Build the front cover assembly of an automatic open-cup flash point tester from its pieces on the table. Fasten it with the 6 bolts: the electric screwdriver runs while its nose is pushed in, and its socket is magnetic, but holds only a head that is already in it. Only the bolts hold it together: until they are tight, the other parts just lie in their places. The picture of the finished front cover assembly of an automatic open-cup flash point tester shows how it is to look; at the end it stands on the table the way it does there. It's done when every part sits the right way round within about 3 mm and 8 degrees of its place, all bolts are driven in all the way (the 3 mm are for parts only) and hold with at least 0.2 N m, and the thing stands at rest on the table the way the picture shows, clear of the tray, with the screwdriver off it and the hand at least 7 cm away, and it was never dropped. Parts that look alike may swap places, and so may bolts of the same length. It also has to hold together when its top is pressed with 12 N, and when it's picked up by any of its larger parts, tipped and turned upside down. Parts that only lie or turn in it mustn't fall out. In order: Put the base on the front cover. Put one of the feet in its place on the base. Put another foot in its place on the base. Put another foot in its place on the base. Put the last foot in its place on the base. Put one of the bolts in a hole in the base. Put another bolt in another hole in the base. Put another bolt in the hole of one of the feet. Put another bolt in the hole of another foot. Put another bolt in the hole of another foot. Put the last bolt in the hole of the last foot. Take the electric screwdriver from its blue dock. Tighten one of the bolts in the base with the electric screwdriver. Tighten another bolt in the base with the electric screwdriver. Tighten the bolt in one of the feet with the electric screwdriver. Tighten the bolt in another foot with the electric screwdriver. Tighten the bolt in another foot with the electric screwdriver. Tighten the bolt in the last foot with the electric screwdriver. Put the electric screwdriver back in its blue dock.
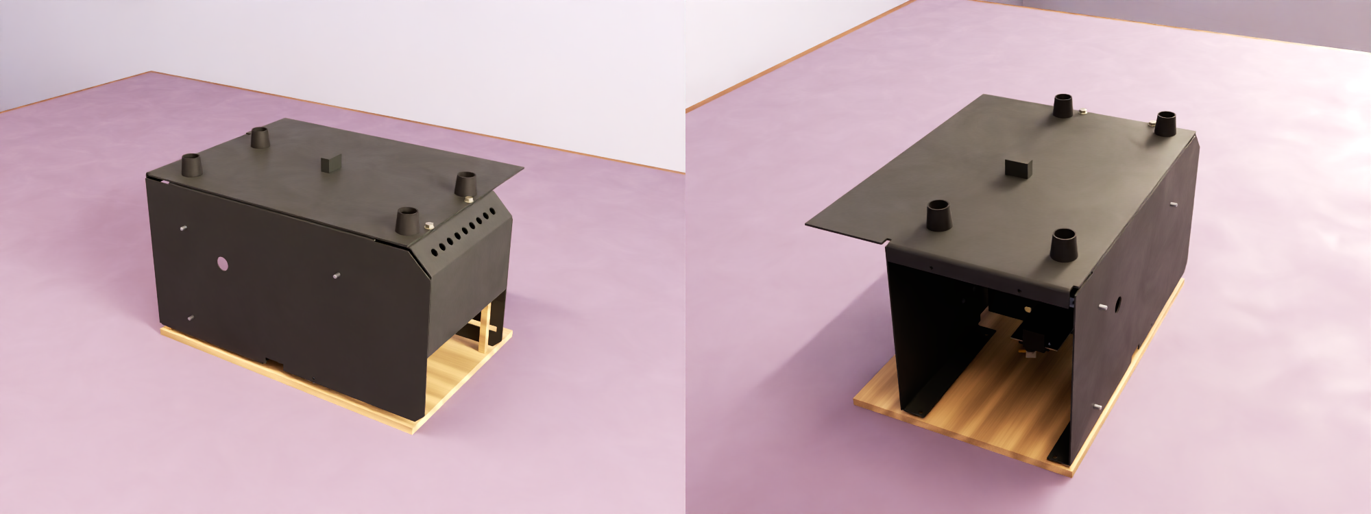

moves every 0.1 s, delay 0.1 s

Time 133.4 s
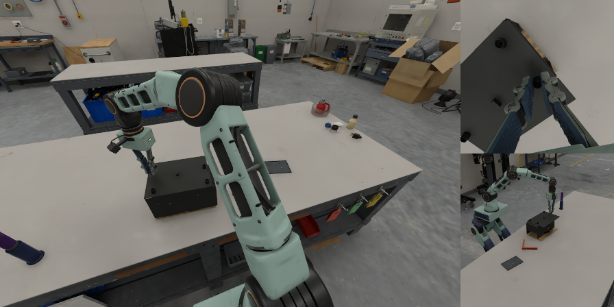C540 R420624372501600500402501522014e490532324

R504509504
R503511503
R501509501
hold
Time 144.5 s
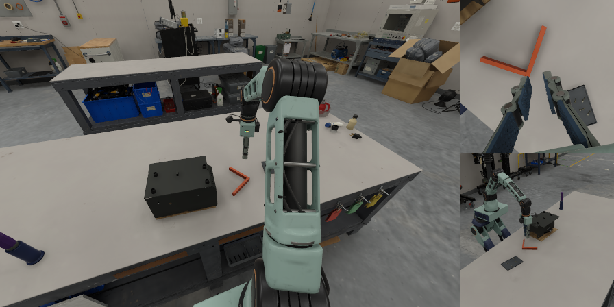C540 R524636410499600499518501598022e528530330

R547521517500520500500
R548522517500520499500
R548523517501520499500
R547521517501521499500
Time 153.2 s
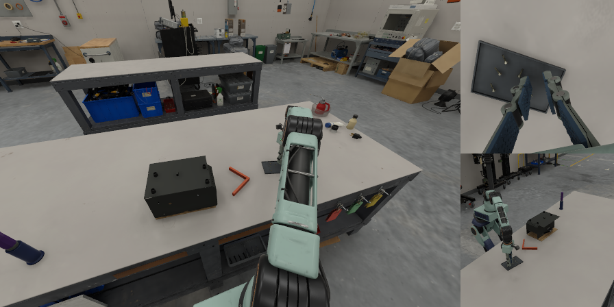C540 R573661427499600500579501561022e547565347

R510493498500490500500
R509504499500491500500
R506512500500493500500
R504513500
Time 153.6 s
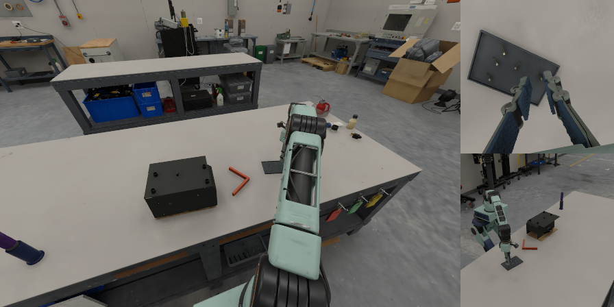C540 R576659427500600500572501570022e549565347

R502509499
hold
hold
hold
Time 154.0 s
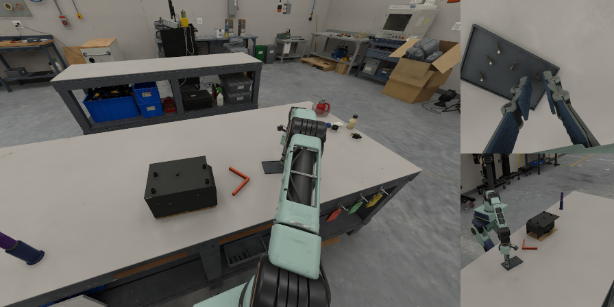C540 R577664426499600500570501572022e550567347

hold
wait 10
R500501500500500500488
R500502501
R500504501
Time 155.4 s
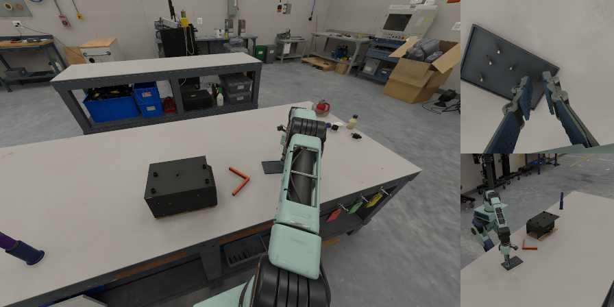C540 R577664426500600500570501572012e550567347

R500505501
R500505501
R500505500
R500505499
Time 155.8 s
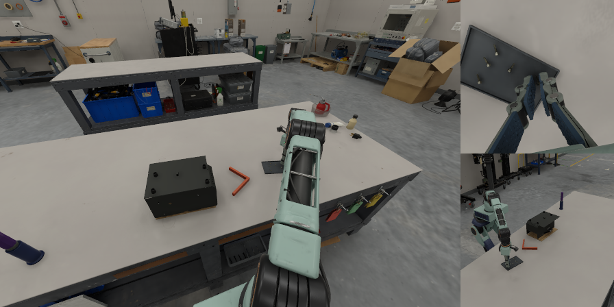C540 R577666427500600500570501572010e550569347

R500504500
R500504500
R499503500
R499502500
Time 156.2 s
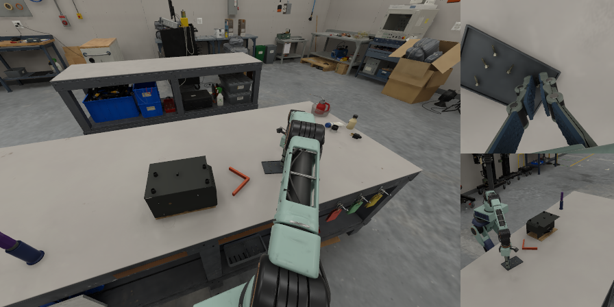C540 R577667427500600500570501572010e550570348

R500500500
R500500500
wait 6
R500500500500500500495
R500500500500500500495
R500500500500500500493
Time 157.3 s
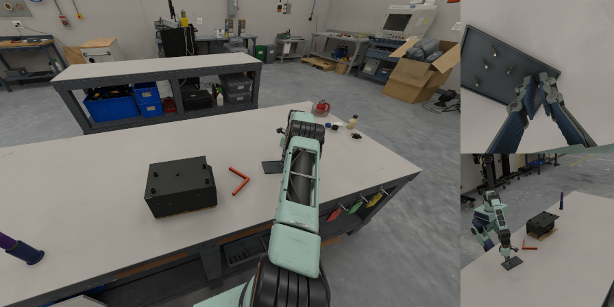C540 R577667427500600500570501572006e550570348

hold
hold
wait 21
R500499500
R499493500
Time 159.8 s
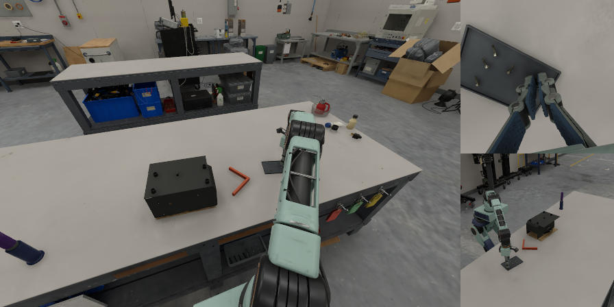C540 R577667427500600500570501572006e550570348

R498486499
R489480494500496500500
R478477487500492500500
R467476480500489500500
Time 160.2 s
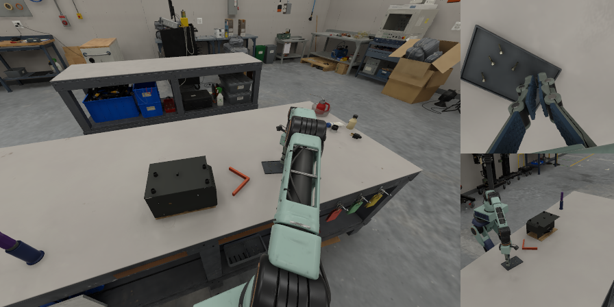C540 R574661425500600500567500574006e548560345

R460477476499487500500
R458478477499486500500
R457478478499486501500
R456479477499486501500
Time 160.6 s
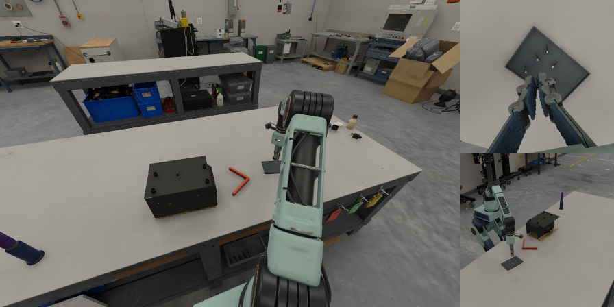C540 R559652417500600501553499585006e542544339

R457481477499486500500
R455481477499486500500
R454481476499486500500
R456480476499486500500
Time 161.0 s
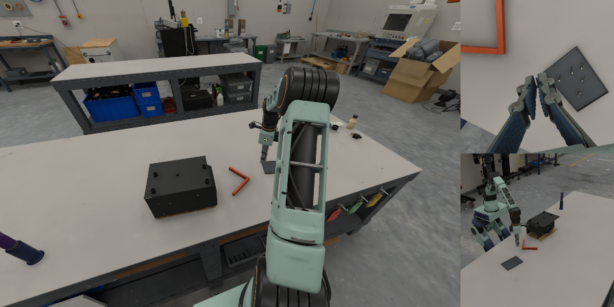C540 R539643407500600500534500594006e534531330

R459480478499486501500
R459481480499486501500
R457481481499486500500
R456481479499487500500
